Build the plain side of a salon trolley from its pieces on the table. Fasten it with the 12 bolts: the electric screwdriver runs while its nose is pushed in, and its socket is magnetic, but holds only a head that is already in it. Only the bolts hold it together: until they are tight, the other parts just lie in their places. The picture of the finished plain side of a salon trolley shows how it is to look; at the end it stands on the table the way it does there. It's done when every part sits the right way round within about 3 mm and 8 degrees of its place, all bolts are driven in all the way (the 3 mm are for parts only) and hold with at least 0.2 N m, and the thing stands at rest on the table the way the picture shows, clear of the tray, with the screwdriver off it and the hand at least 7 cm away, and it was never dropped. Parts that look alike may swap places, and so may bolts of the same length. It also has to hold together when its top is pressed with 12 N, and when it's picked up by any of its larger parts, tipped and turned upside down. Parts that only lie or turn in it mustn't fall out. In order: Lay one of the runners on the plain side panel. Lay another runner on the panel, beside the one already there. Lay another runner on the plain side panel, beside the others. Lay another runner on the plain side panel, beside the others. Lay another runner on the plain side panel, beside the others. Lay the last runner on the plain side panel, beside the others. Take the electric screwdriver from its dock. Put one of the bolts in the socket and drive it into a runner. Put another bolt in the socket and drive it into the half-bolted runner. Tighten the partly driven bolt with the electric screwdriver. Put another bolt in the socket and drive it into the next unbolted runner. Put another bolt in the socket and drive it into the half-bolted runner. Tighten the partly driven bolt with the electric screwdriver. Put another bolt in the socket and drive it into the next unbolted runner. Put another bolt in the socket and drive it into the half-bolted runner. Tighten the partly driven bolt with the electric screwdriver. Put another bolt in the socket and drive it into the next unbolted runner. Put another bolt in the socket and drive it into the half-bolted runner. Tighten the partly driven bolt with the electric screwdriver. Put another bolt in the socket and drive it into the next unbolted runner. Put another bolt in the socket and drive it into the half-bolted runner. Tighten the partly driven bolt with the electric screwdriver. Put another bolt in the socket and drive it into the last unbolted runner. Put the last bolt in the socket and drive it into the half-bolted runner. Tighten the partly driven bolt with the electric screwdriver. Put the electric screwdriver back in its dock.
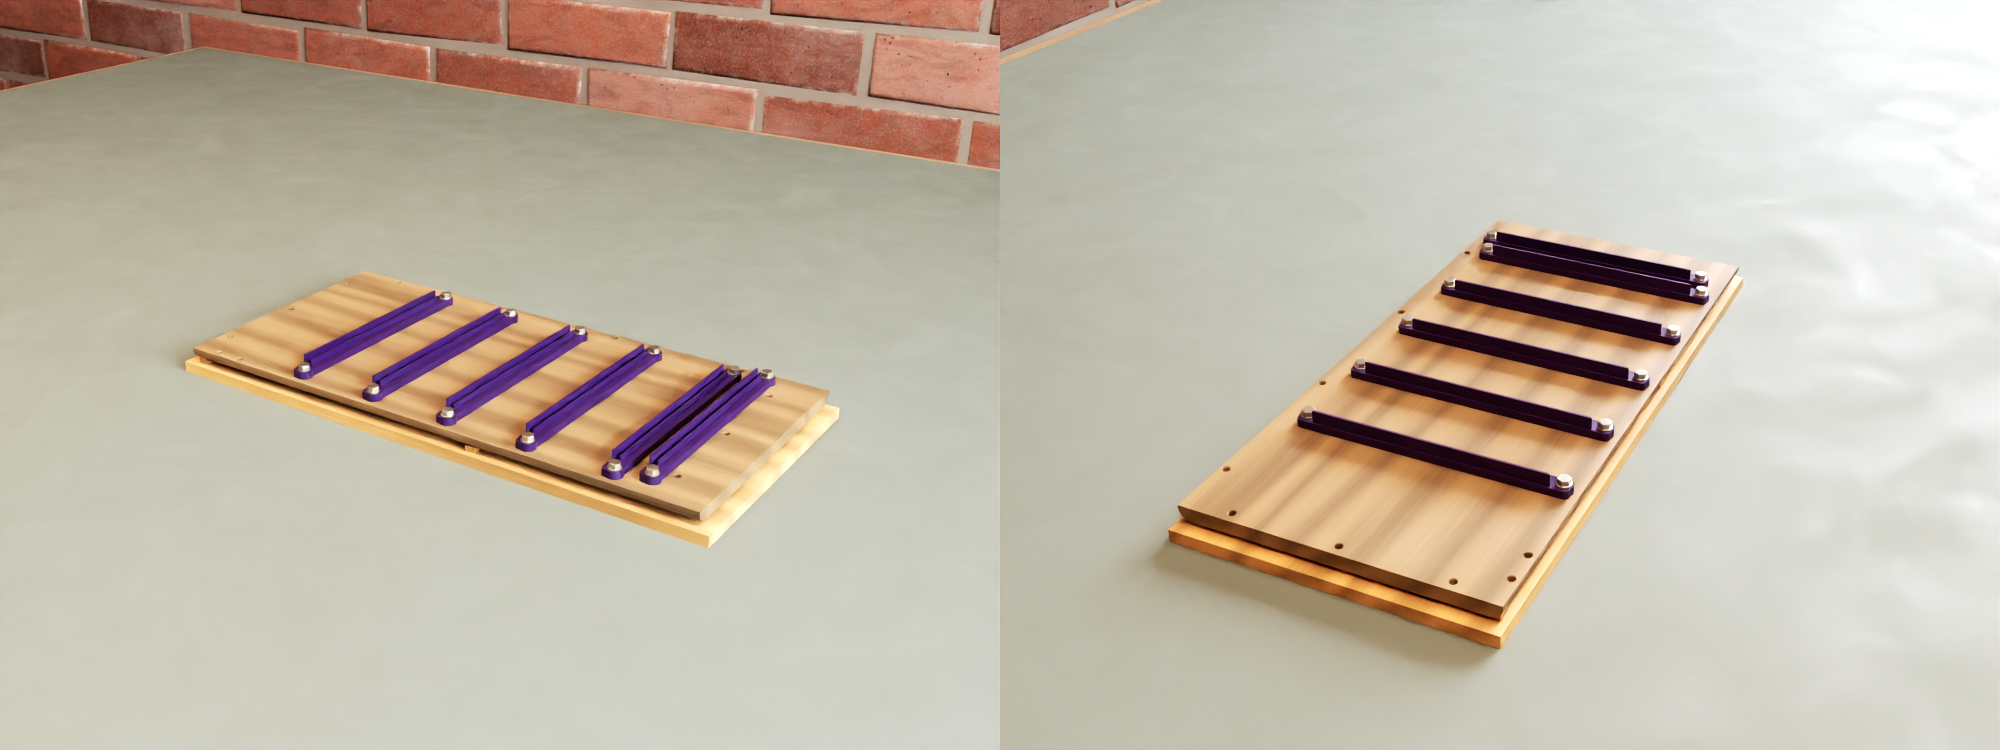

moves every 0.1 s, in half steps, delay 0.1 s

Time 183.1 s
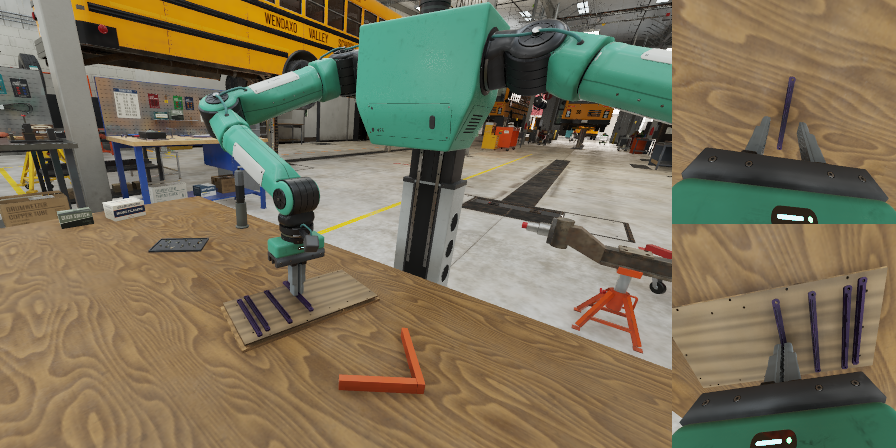C520 R481595394500600500417500445002e426504460 L626594271501600499413501549040e657498348

hold
R500502504
R499500503500500500500
hold
hold
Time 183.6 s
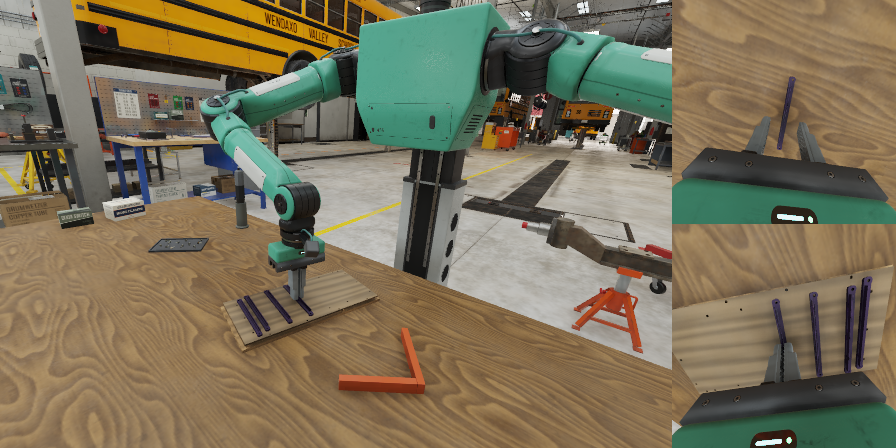C520 R481596394500600500417500445002e427504460 L626594271501600499413501549040e657498348

hold
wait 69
R499500503500500500519 L499498503
L497508504501498502500
L497522504501498502478
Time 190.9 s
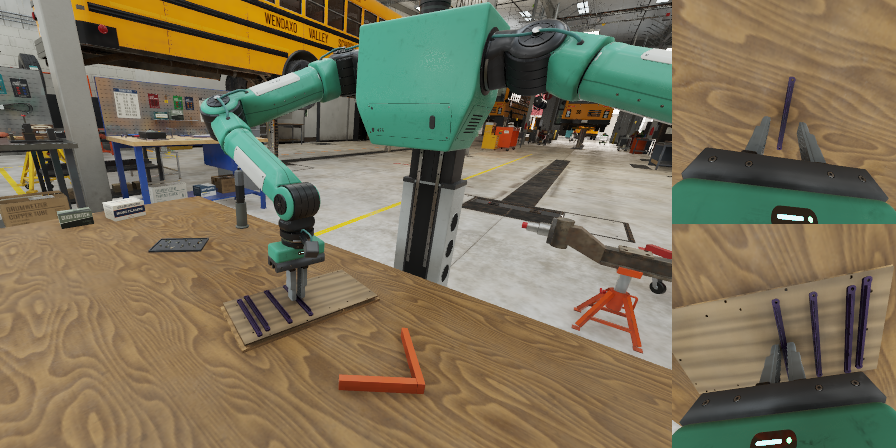C520 R481596394499600500417500445020e427504460 L626595271501600499412501548040e657498348

L499526503
L497520504
R501488502e497490493 L500510504500498500500
R501474502 L500502504500498500494
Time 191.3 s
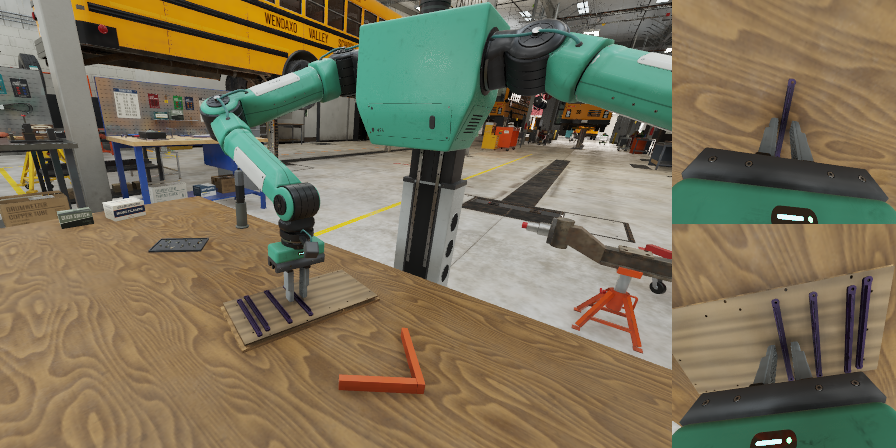C520 R481596394500600500417500445021e427504460 L625600271500600500412500548018e654501348

R499458503
R499444503500500500508 L501496502500500500496
R499448503
R498462501
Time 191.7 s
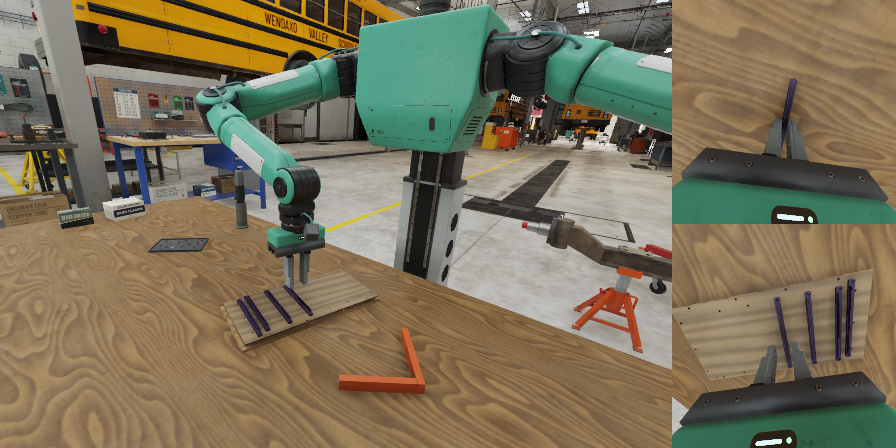C520 R481585394499600500417499445029e424498460 L625600271500600500412500547008e655502348

R499480503
R499492503
hold
hold
hold
